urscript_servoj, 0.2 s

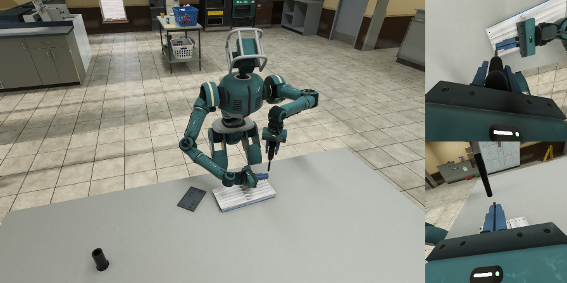R joints 46 34 -63 74 -36 55 -97, 499 -31 96, 0 99 -15, 100 0 0, 2. L joints 102 7 -91 72 -79 95 35, 495 -18 255, 0 0 -100, -50 -87 0, 35. Torso joints 354. Base. Camera 1366 -572 999, -79 23 -57, 28 96 0
servoj([0.8087, 0.5980, -1.1081, 1.2919, -0.6301, 0.9562, -1.6897]) # right
rq_move(251) # right
servoj([1.7871, 0.1170, -1.5837, 1.2551, -1.3703, 1.6517, 0.6172]) # left
rq_move(175) # left
set_torso([0.354])
set_base([0.000, 0.000, 0.0000])

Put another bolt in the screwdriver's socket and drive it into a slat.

rq_move(255) # right
servoj([1.7733, 0.1062, -1.5918, 1.2383, -1.3812, 1.6385, 0.6090]) # left
rq_move(255) # left
set_base([0.000, 0.000, 0.0002])
